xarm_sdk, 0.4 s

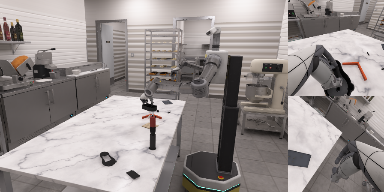R 484 -541 1029, 0 0 -100, 100 7 0, 3, tips 17 36 122, 18 65 124, 7 47 80, -11 43 71. L 552 379 960, -21 -54 -81, -94 34 2, 25, tips 14 -21 134, 16 -76 135, 7 -48 72, -11 -45 64. Base. Camera 139 1915 1424, 28 -93 -24, -96 -29 0
right.set_servo_cartesian([484.3, -540.7, 1028.5, 179.9, 0.0, 93.9])
right.set_gripper_position(27)
right.move_thumb(17.3, 36.3, 122.4)
right.move_index(18.4, 64.9, 124.0)
right.move_middle(7.1, 46.6, 79.6)
right.move_ring(-10.5, 43.4, 71.4)
left.set_servo_cartesian([552.5, 378.8, 960.1, 178.8, -35.6, -109.0])
left.set_gripper_position(202)
left.move_thumb(13.8, -21.4, 133.8)
left.move_index(16.5, -76.3, 135.3)
left.move_middle(6.9, -48.1, 71.5)
left.move_ring(-10.7, -45.0, 63.9)
base.move(0.0, 0.0, 0.0)

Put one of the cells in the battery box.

right.set_servo_cartesian([484.2, -540.6, 1028.6, 179.9, -0.1, 93.9])
right.move_thumb(17.1, 36.2, 122.4)
right.move_index(18.1, 64.6, 123.8)
right.move_middle(6.9, 46.8, 79.3)
right.move_ring(-10.5, 43.4, 70.7)
left.set_servo_cartesian([556.0, 375.3, 950.5, 185.3, -34.4, -112.8])
left.set_gripper_position(82)
left.move_thumb(11.8, -27.4, 132.8)
left.move_index(16.5, -71.0, 134.4)
left.move_ring(-10.6, -45.0, 63.8)
